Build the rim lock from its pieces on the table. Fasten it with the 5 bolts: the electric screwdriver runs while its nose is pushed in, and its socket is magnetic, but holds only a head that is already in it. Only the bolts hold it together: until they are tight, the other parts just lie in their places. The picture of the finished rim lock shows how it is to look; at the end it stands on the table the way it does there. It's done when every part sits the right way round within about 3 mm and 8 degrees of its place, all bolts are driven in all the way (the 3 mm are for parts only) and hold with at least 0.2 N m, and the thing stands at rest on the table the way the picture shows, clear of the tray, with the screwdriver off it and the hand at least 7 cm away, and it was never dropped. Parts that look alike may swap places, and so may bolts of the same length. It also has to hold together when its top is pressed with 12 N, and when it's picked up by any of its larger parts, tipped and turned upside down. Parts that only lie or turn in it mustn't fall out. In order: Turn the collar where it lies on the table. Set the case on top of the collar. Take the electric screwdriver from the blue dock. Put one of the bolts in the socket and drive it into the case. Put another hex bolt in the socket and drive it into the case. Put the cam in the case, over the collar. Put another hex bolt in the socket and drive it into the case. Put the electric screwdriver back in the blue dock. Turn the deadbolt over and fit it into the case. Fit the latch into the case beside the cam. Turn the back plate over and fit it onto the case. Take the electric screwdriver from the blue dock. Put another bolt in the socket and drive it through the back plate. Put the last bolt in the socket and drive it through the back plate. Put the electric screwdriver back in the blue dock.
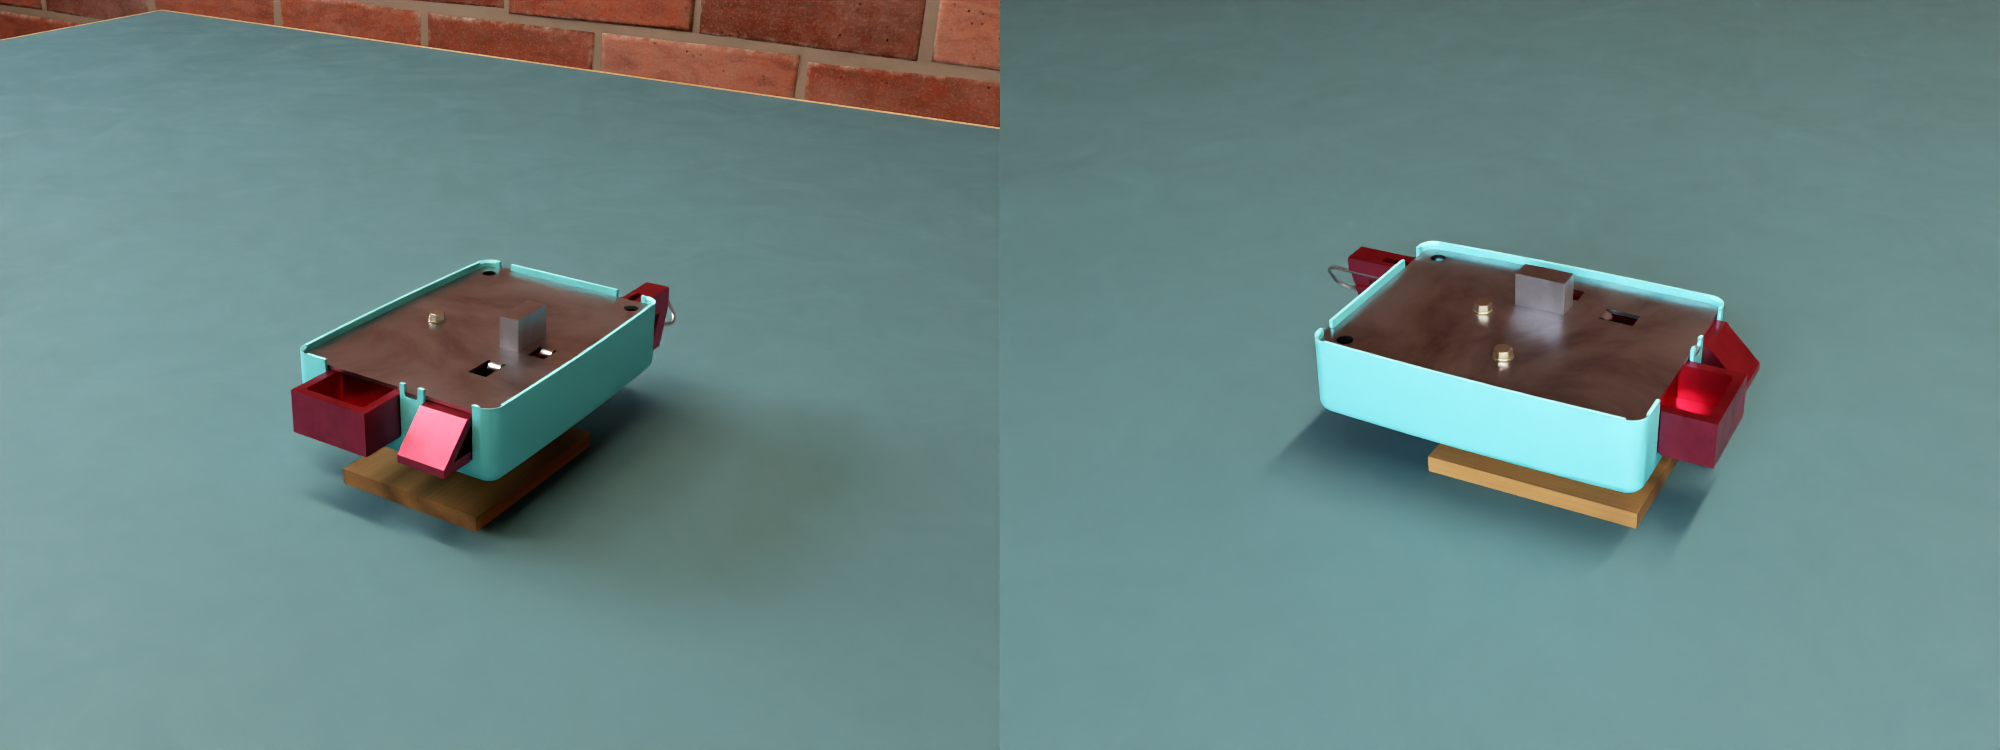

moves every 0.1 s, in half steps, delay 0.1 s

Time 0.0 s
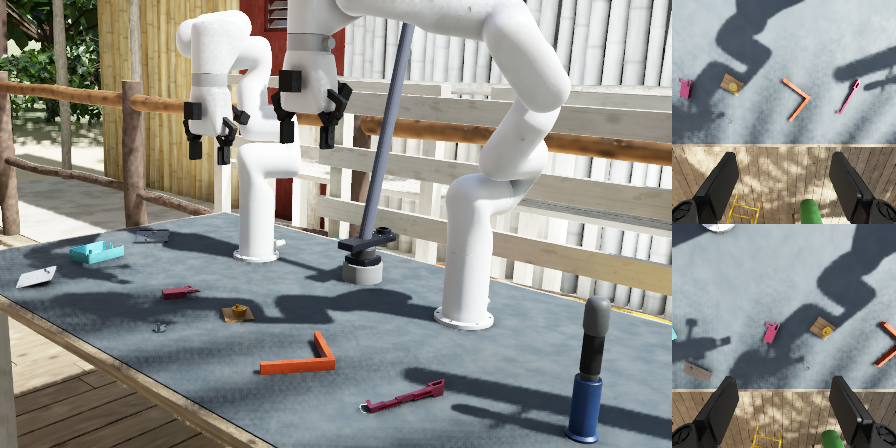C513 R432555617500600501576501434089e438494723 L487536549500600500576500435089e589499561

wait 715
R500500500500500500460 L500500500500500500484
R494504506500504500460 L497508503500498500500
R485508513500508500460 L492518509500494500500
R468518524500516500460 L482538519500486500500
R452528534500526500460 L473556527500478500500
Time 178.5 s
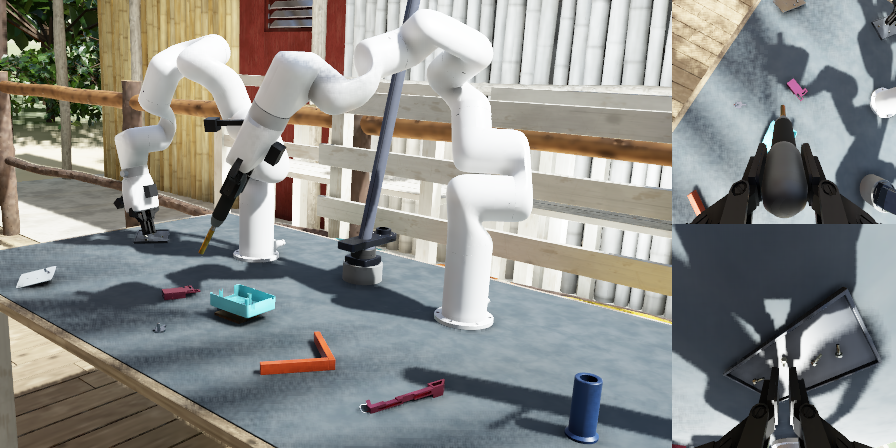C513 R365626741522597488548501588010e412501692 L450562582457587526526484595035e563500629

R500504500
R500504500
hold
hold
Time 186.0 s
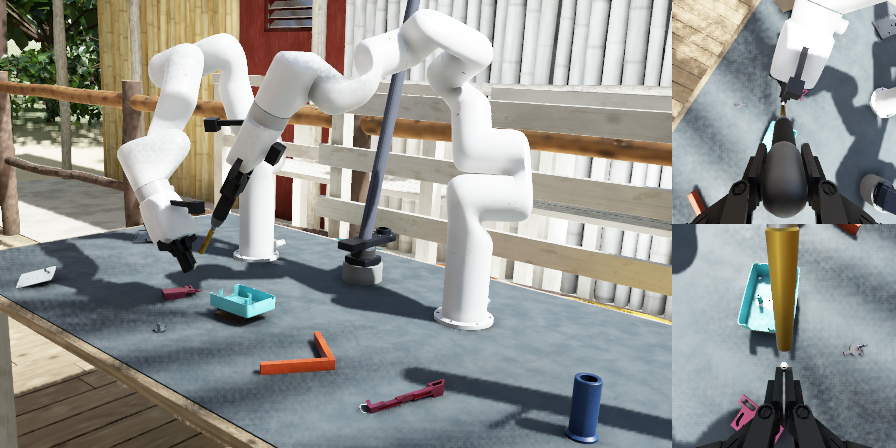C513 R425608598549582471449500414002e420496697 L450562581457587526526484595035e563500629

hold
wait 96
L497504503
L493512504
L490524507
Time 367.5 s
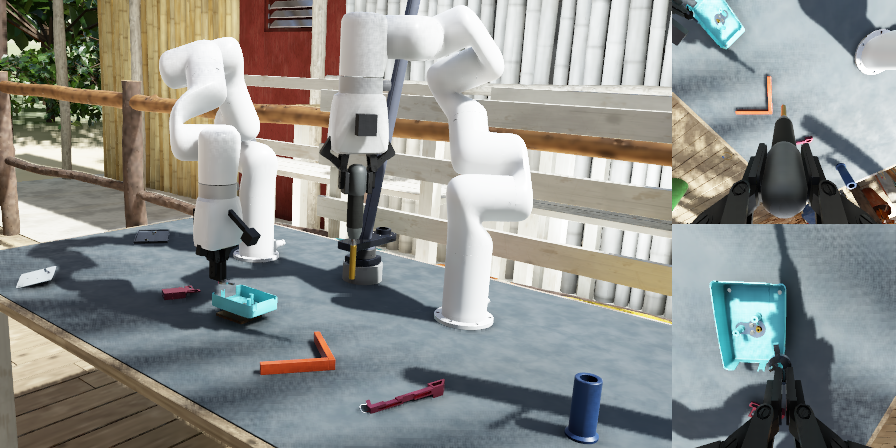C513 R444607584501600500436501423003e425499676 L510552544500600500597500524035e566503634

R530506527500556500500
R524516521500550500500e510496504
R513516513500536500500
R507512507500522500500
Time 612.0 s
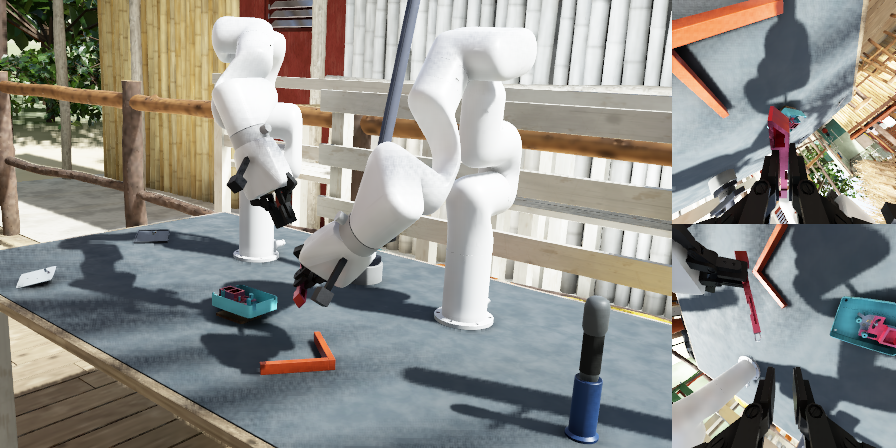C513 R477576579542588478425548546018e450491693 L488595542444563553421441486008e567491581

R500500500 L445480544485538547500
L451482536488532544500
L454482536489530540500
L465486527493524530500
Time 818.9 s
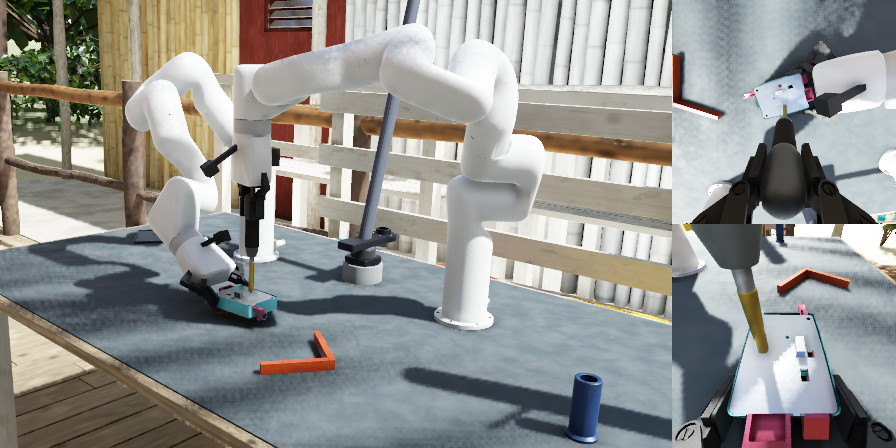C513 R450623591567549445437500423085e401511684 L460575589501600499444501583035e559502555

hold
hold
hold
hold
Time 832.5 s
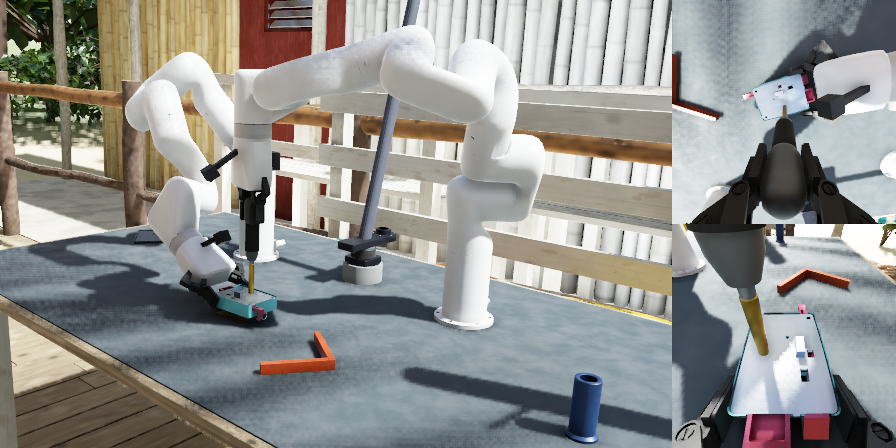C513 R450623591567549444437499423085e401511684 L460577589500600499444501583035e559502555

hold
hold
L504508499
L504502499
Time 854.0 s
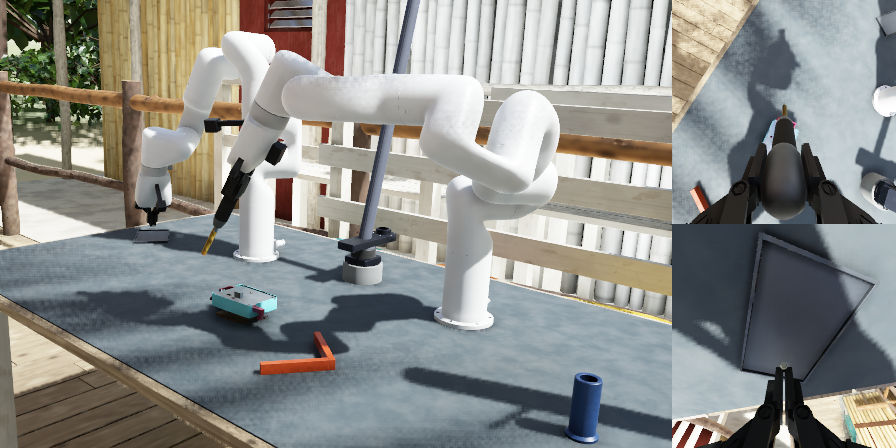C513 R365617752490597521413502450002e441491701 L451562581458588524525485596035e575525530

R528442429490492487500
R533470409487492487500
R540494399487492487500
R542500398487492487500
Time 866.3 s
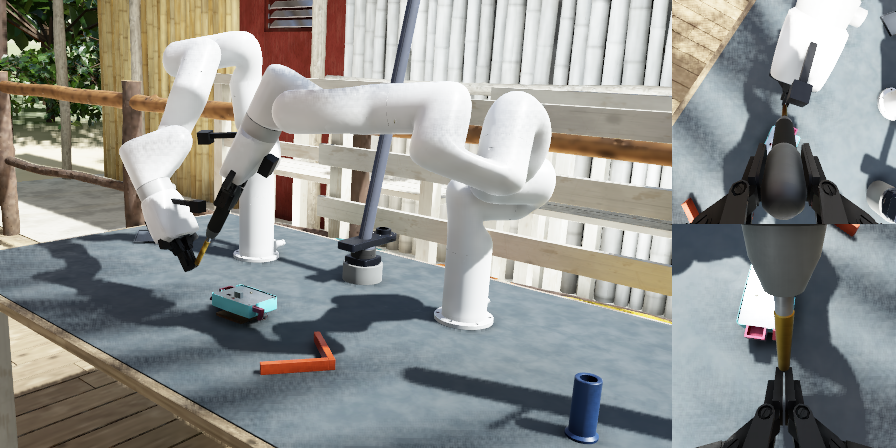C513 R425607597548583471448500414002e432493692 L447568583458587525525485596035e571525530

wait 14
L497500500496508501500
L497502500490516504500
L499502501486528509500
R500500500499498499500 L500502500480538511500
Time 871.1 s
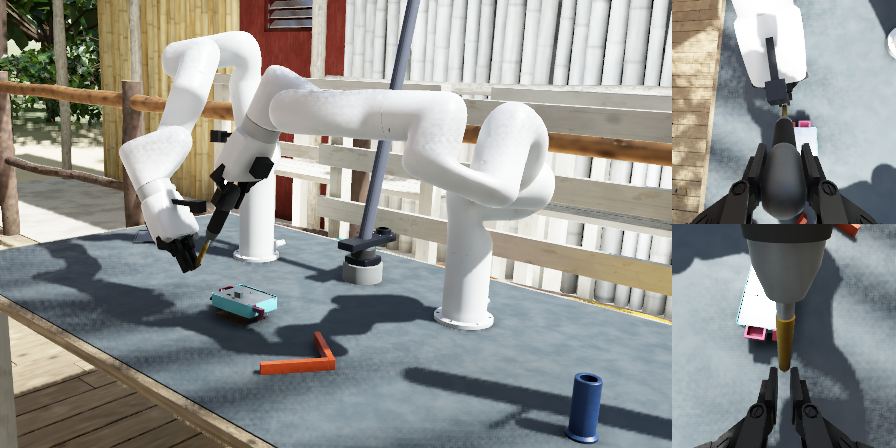C513 R426607597548583471449500414012e431493692 L447569583458588524563509577035e569530527

hold
hold
hold
hold
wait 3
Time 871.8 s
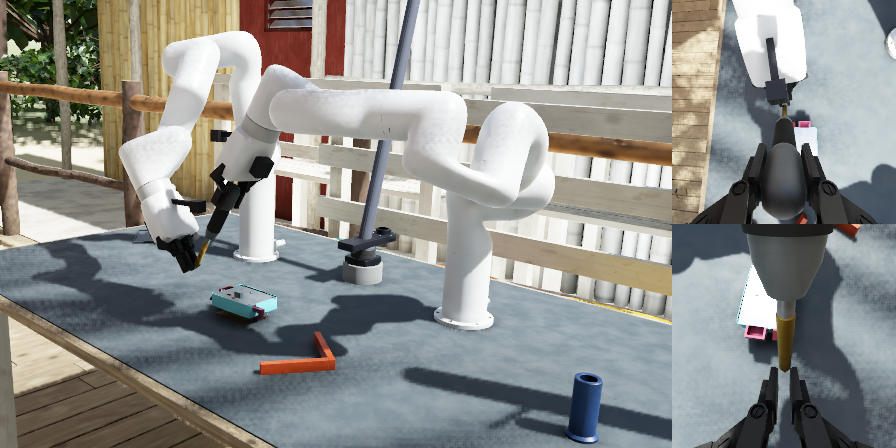C513 R425607598548583471449500414012e431493692 L446569583458588524563509577035e569530527

hold
hold
hold
hold
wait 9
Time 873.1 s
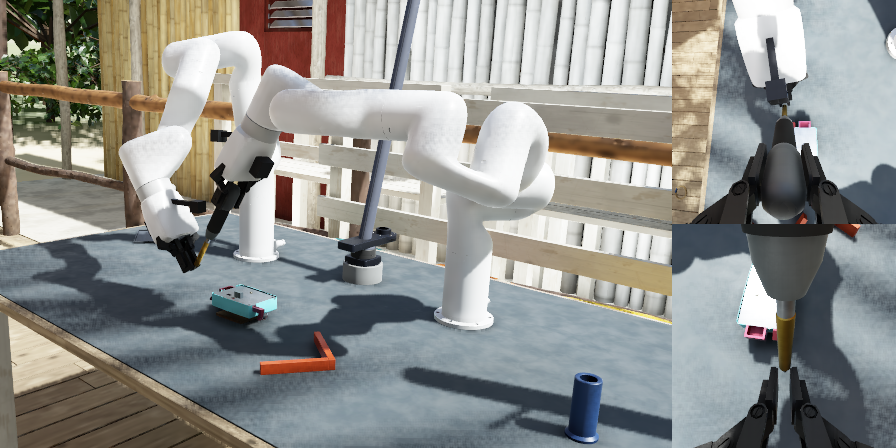C513 R425607597548583471449500414012e431493692 L446569583458588524563509577035e569530527

hold
hold
hold
hold
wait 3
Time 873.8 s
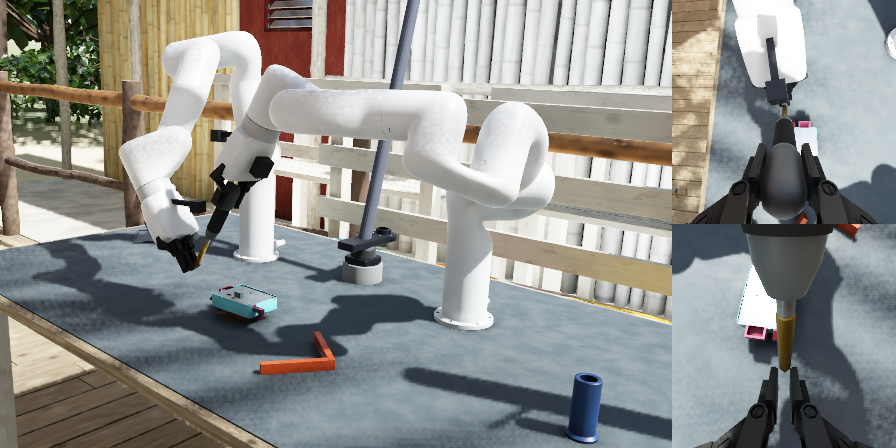C513 R425607598548583471449500414012e431493692 L446569583458588524563509577035e569530527

hold
hold
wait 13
R497498503 L501494499
R489494509 L507484496
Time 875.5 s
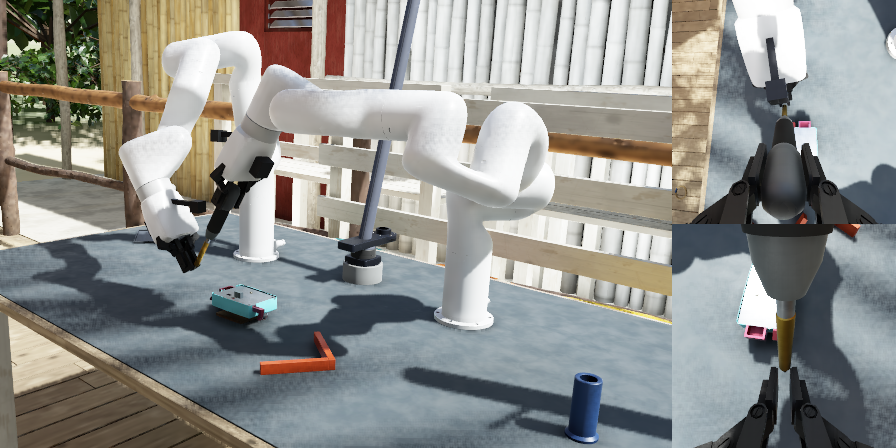C513 R425607598548582471449500414012e432493692 L447569583458588524563509577035e569530527

R490494510499502496540 L511476491501496499500
R504502507491504489540 L514478491503488494500
R527516504484508479540 L514488494504476487500
R547530498479512470540 L511496497504466482500e495468520
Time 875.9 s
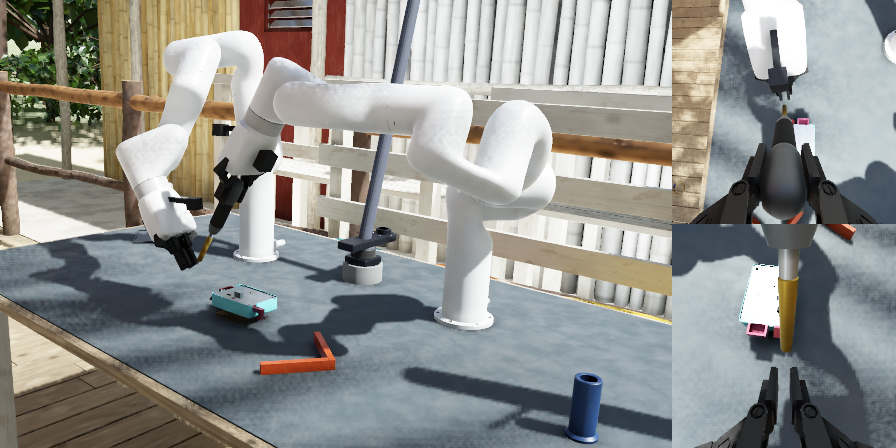C513 R425607599551580468448499415012e432493693 L449565582459588523560507580035e571528528

R558538492476512468540 L511504500505458477500
R559536491477512469540e386556516 L513508498507454476500
R555532495481512473540 L514508497505450475500
R540522497487508482540 L513508496504450473500e485460533
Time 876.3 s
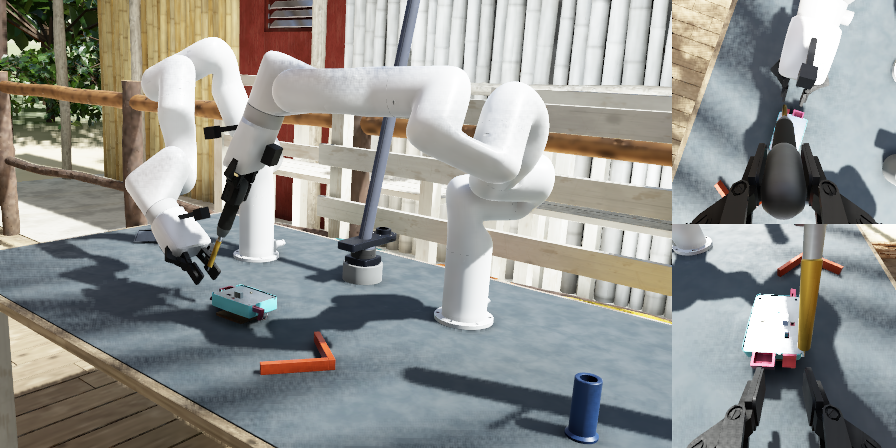C513 R436614598564560452440499420044e411501696 L452566581468593516533496594035e570520533

R521516501491506489536 L513506498504450476500
L514506497500448477500
L513506498498448479500e483464540
L513504498498448479500
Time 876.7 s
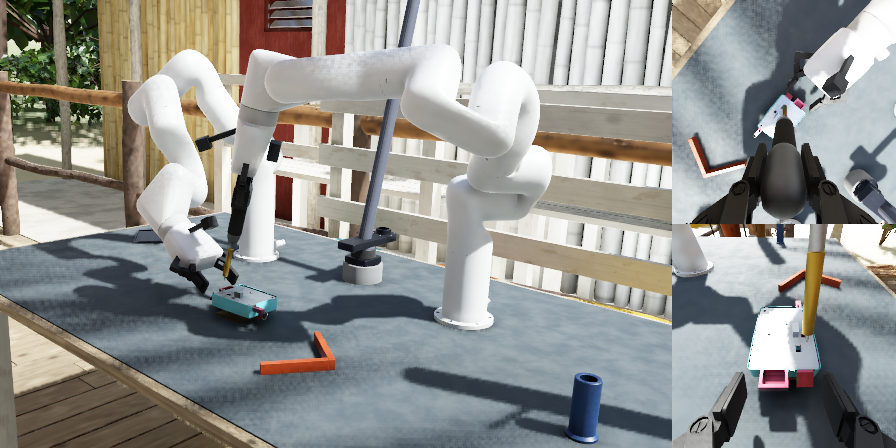C513 R442617598567549444437499423084e400509698 L456568581483598507488491599035e566509543

L513504496497450480500
L511504500496456482500e480474537
L508504500496462484500
L507504499497472489500
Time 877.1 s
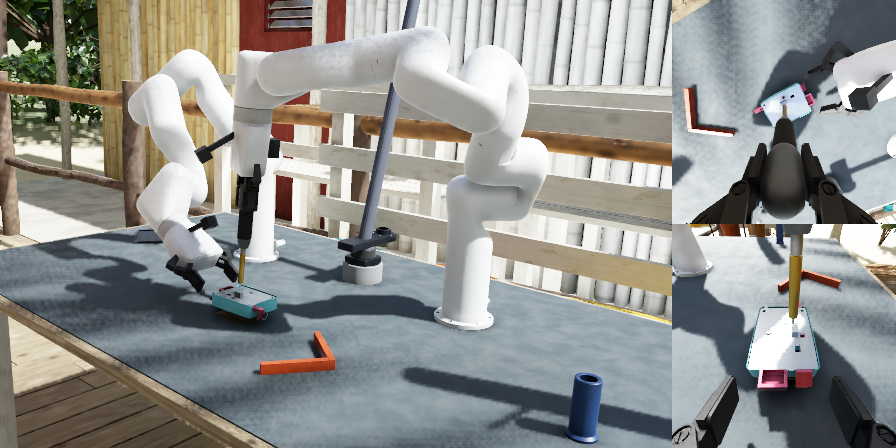C513 R442617598567550445437499423089e400509698 L459569580497600501453498588035e562504551

L503500500499484496500
hold
L500498500
hold
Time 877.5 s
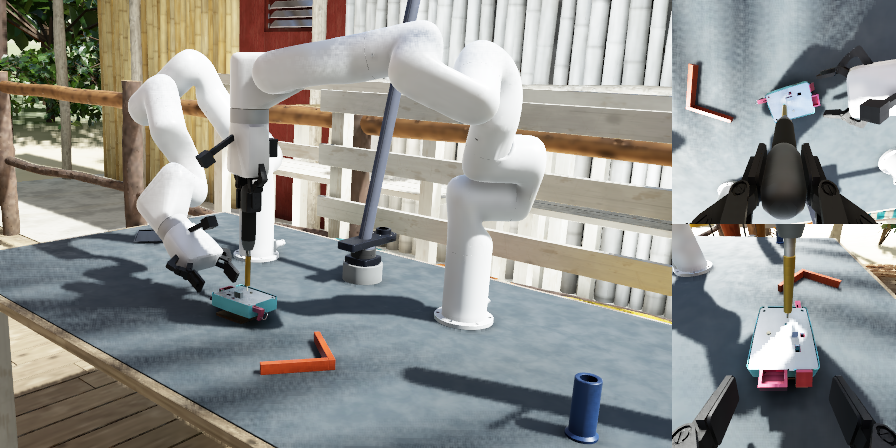C513 R442617598567550445437499423089e400509698 L459570580500600500444500583035e562502553

hold
hold
hold
hold
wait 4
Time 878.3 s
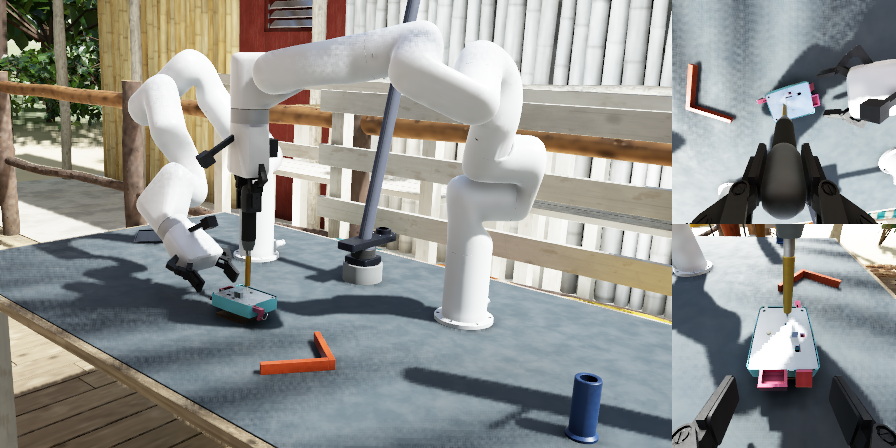C513 R442617598567550445437499423089e400509698 L459570581500600500444500583035e562503553

hold
hold
hold
hold
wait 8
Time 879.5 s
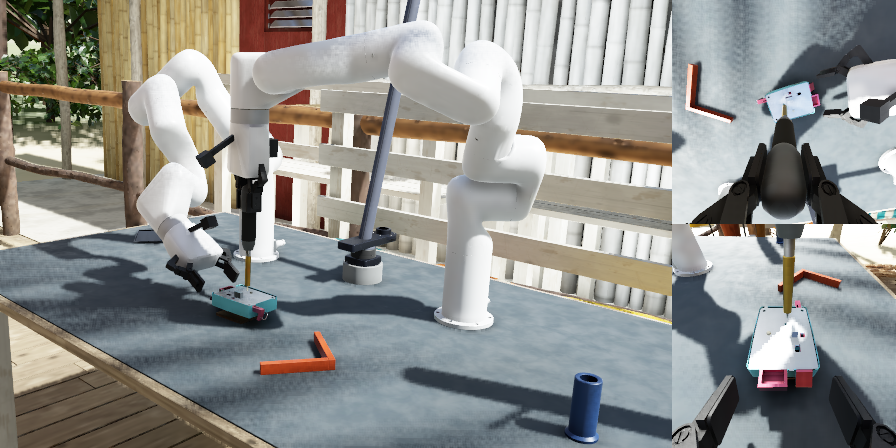C513 R442617598567550445437499423089e400509698 L459570581500600500444500583035e562503553

hold
hold
hold
hold
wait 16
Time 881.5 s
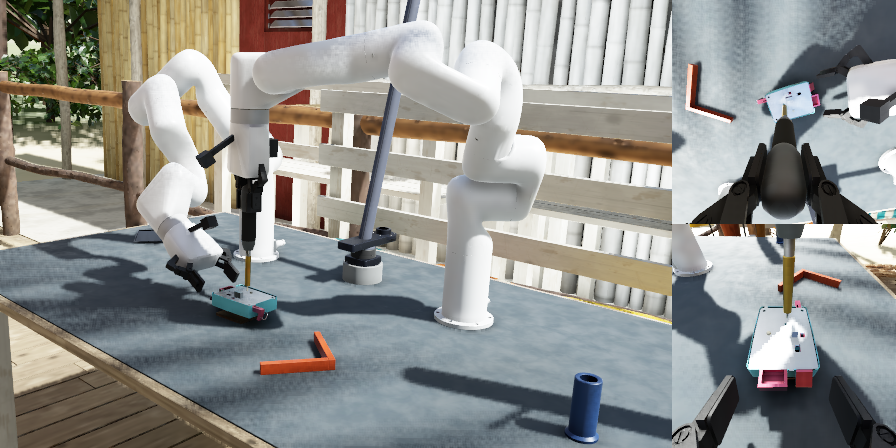C513 R442617598567550445437499423089e400509698 L459570581500600500444500583035e562503553

hold
hold
hold
hold
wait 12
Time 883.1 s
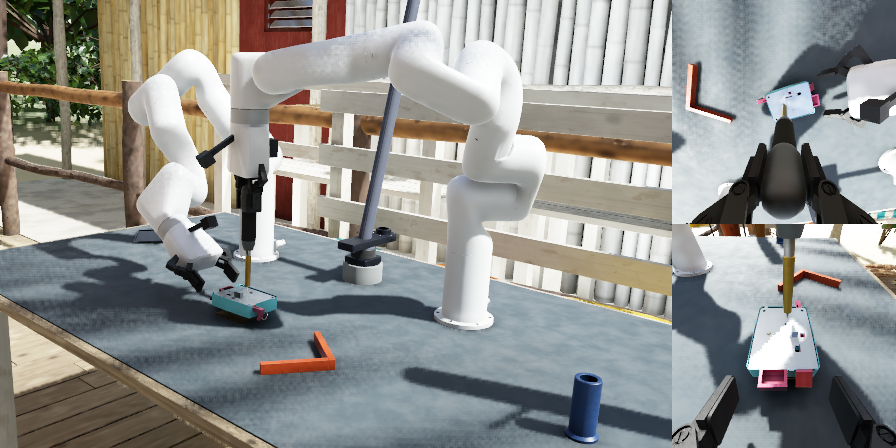C513 R442617598567550445437499423089e400509698 L459570581500600500444500583035e562503553

hold
hold
hold
hold
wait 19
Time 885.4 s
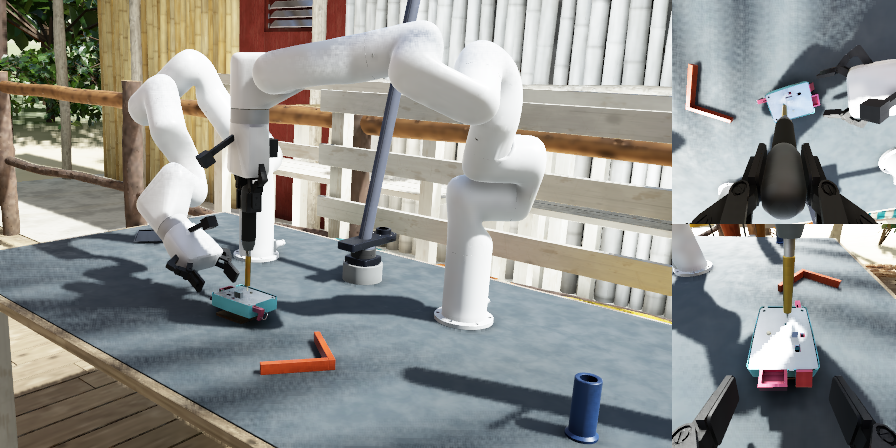C513 R442617598567550445437499423089e400509698 L459570581500600500444500583035e562503553

hold
hold
hold
hold
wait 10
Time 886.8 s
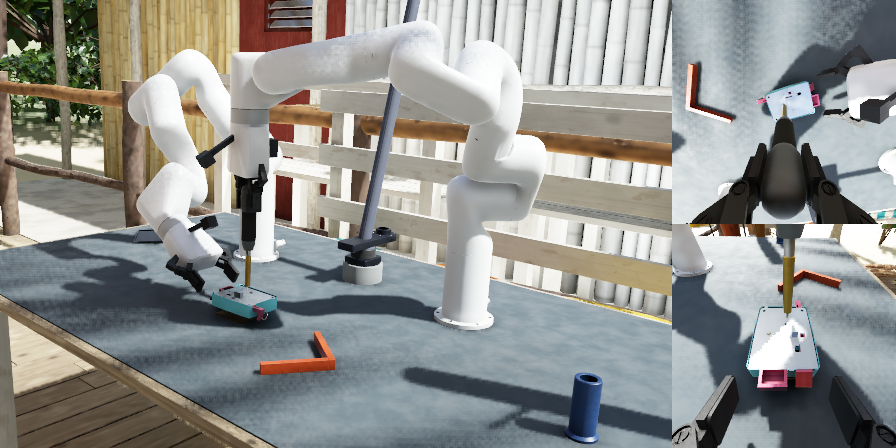C513 R442617598567550445437499423089e400509698 L459570581500600500444500583035e562503553

hold
hold
hold
hold
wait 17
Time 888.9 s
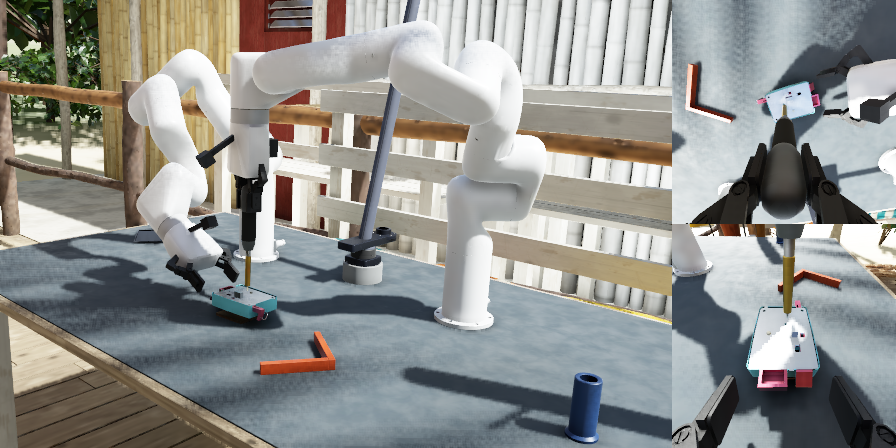C513 R442617598567550445437499423089e400509698 L459570581500600500444500583035e562503553

hold
hold
hold
hold
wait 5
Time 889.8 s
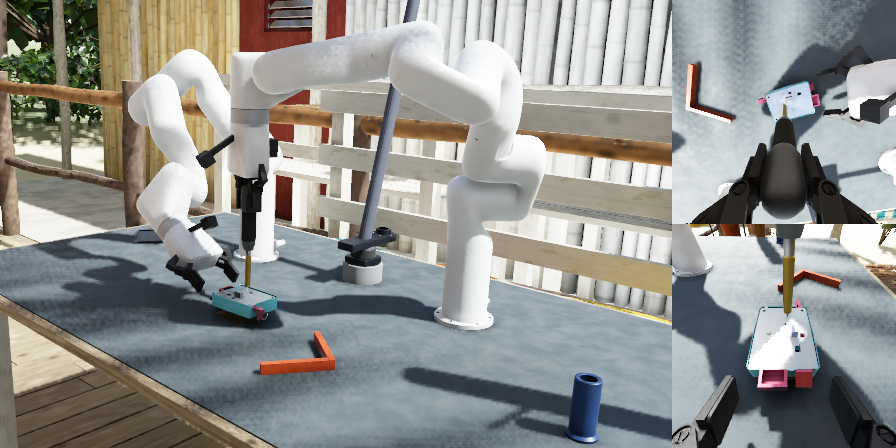C513 R442617598567550445437499423089e400509698 L459570581500600500444500583035e562503553

hold
hold
hold
hold
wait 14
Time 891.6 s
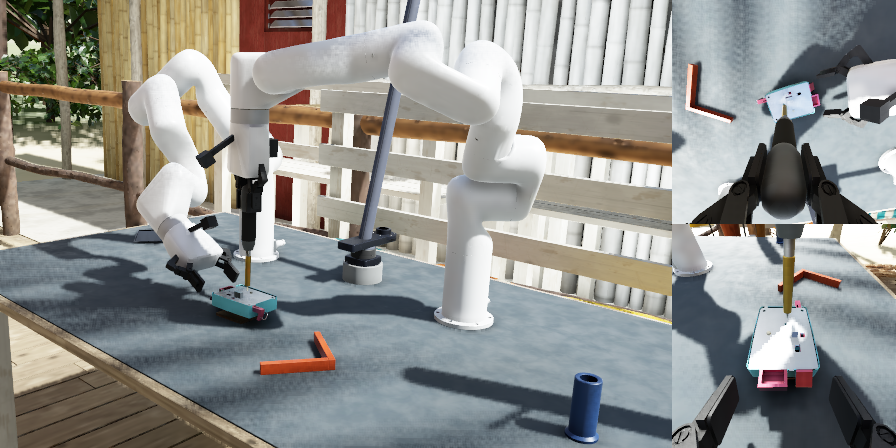C513 R442617598567550445437499423089e400509698 L459570581500600500444500583035e562503553

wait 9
R503502497 L500500500
R511508491 L500504503499500499500
R521514484 L501510504497500497500
R528518477 L501512504
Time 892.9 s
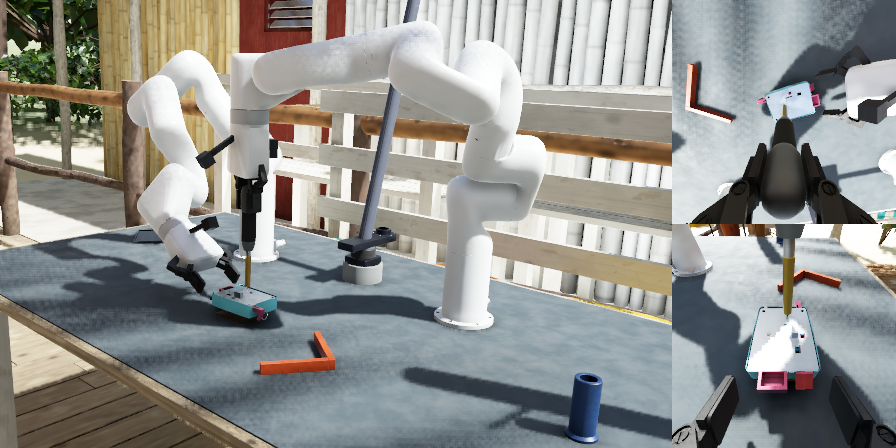C513 R443618597567550445437499423089e398510697 L459570581500600499444501583035e561502553

R531518474501500499500 L500510500
R528518480 L500506500
R521514484e483524478
R510508493
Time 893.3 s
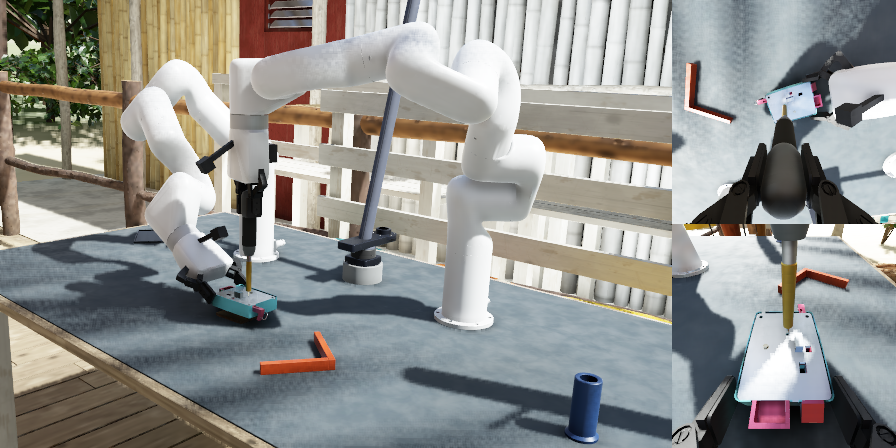C513 R449622592568549445437500422089e393518691 L459573581501600499444502583035e561502554

hold
hold
R500498500499500499485
hold
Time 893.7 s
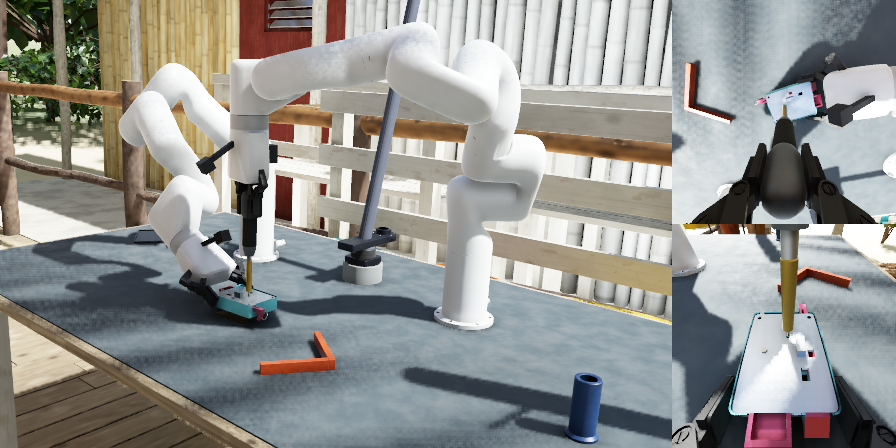C513 R450623591567549445437500423089e392519690 L459573581501600499444502583035e561502554

hold
hold
hold
hold
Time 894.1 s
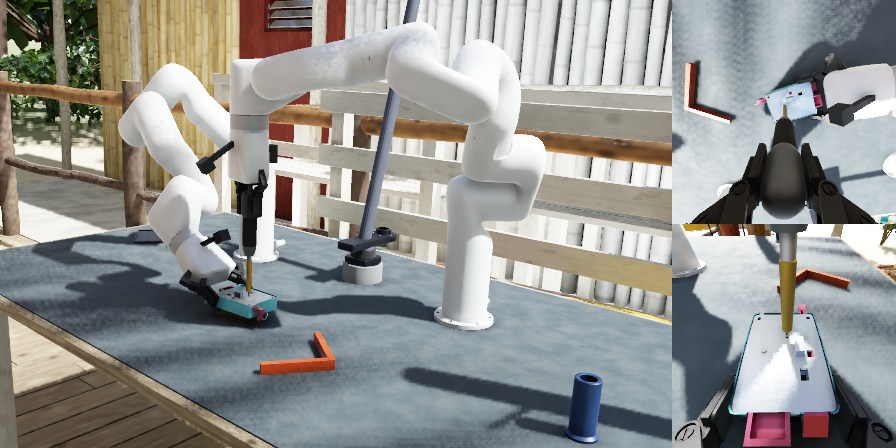C513 R450623591567549445437500423085e391520690 L459573581501600499444502583035e561502554

hold
hold
hold
hold
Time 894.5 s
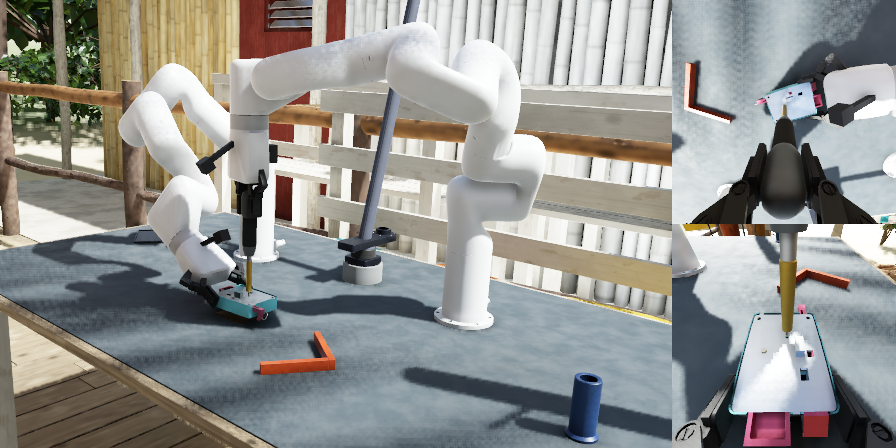C513 R450623591567549445437500423085e391520690 L459573581501600499444502583035e561502554

hold
hold
hold
hold
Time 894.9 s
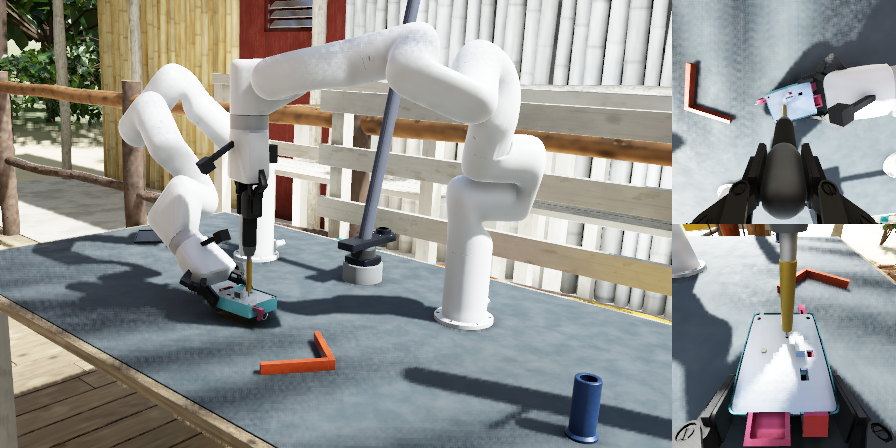C513 R450623591567549444436500423085e391520690 L459573581501600499444502583035e561502554

hold
hold
hold
hold
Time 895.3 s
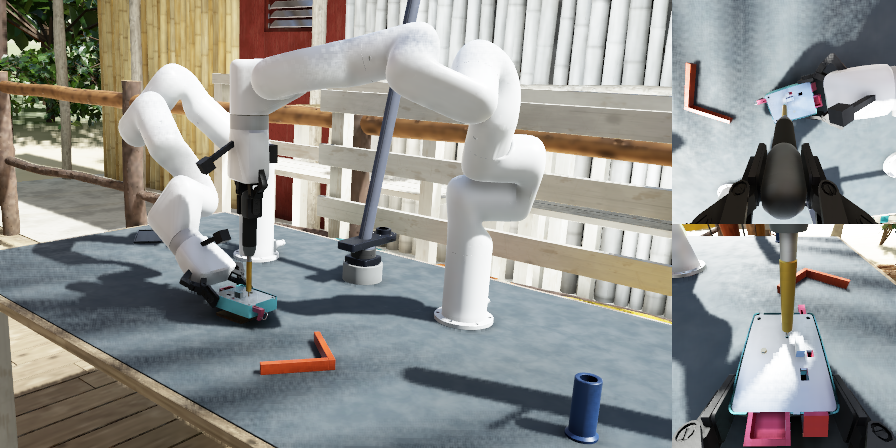C513 R450623591567549444436500423085e391520690 L459573581501600499444502583035e561502554

hold
hold
hold
hold
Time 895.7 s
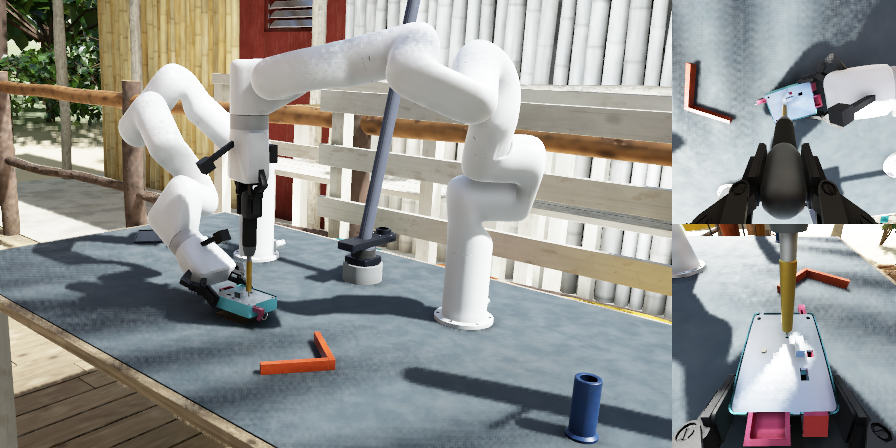C513 R450623591567549444436500423085e391520690 L459573581501600499444502583035e561502554

hold
hold
hold
hold
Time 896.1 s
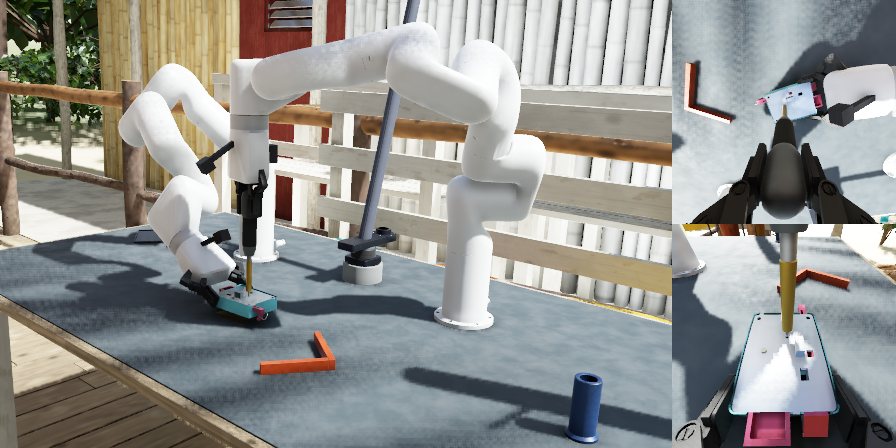C513 R450623591567549444436500423085e391520690 L459573581501600499444502583035e561502554

hold
hold
hold
hold
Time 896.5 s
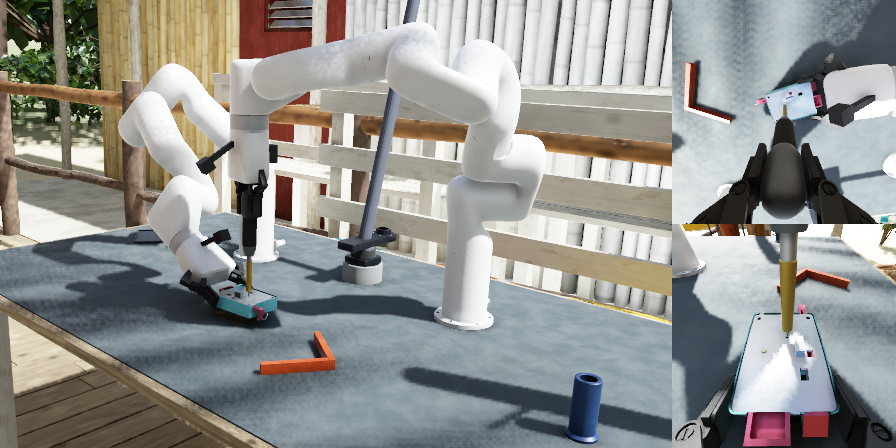C513 R450623591567549444436500423085e391520690 L459573581501600499444502583035e561502554

hold
hold
hold
hold
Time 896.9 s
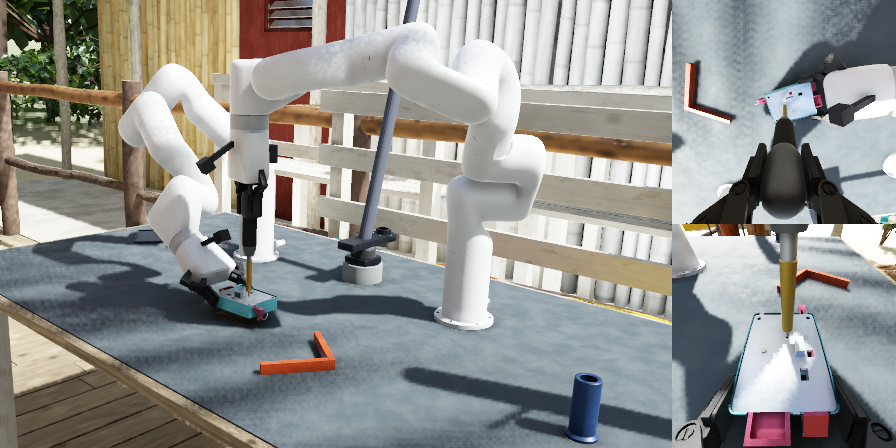C513 R450623591567549444436500423085e391520690 L459573581501600499444502583035e561502554

hold
hold
hold
hold
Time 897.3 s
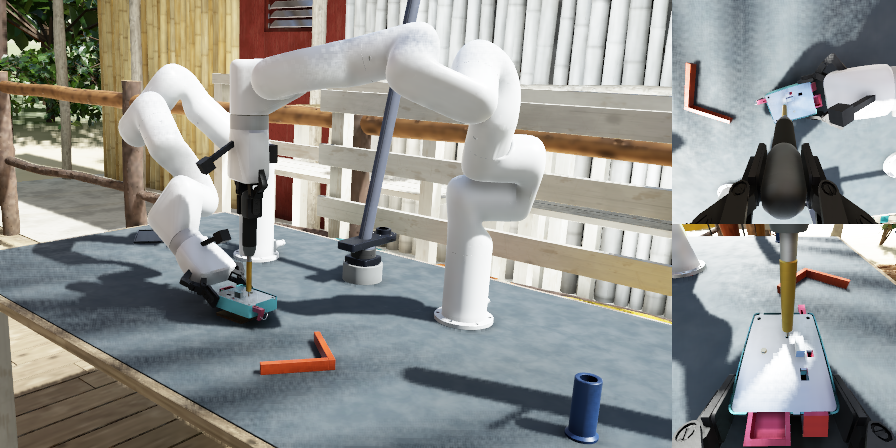C513 R450623591567549444436500423085e391520690 L459573581501600499444502583035e561502554

hold
hold
hold
hold
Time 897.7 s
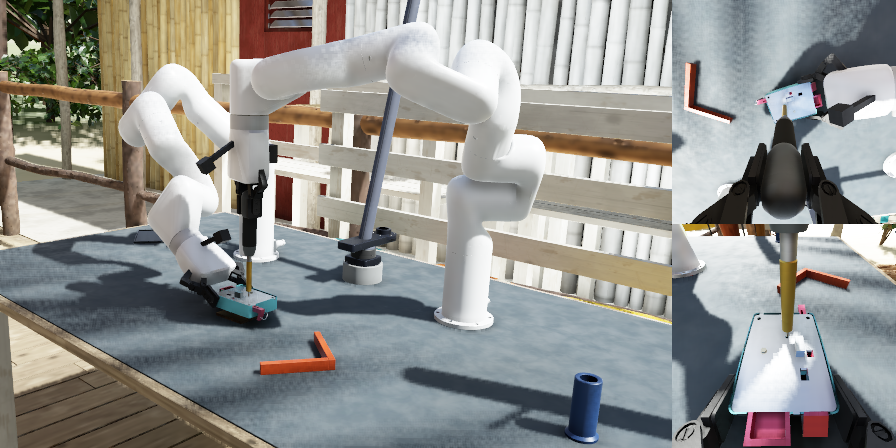C513 R450623591567549444436500423085e391520690 L459573581501600499444502583035e561502554

hold
hold
hold
hold
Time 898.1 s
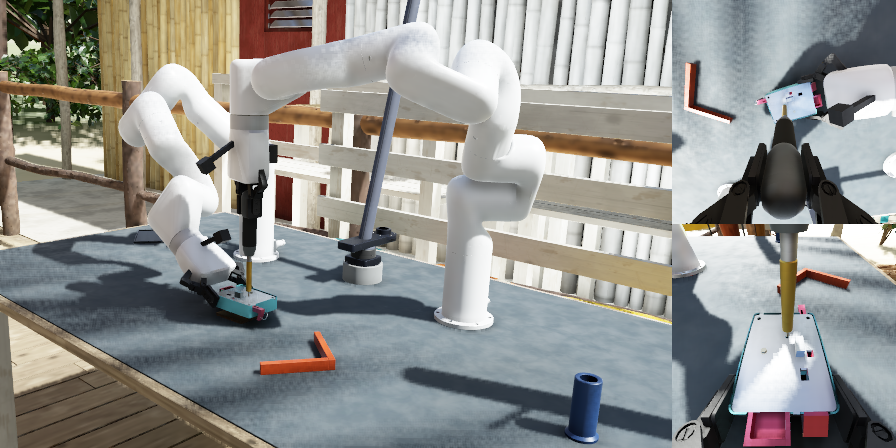C513 R450623591567549444436500423085e391520690 L459573581501600499444502583035e561502554

hold
hold
hold
hold
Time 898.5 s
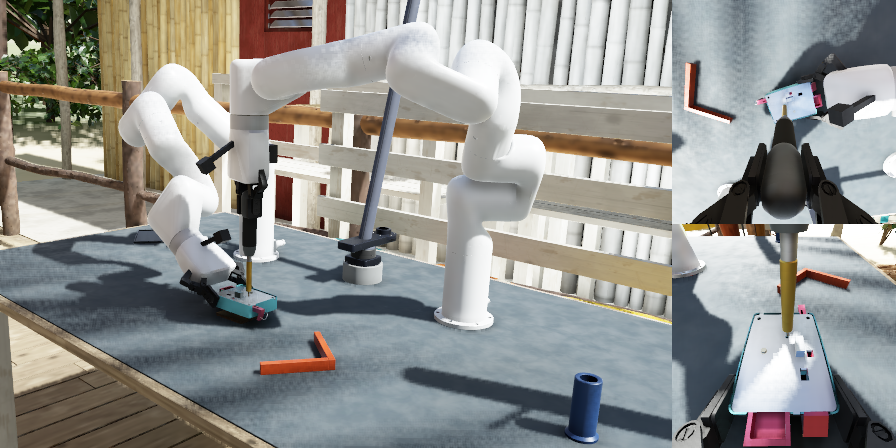C513 R450623591567549444436500423085e391520690 L459573581501600499444502583035e561502554

hold
hold
hold
hold
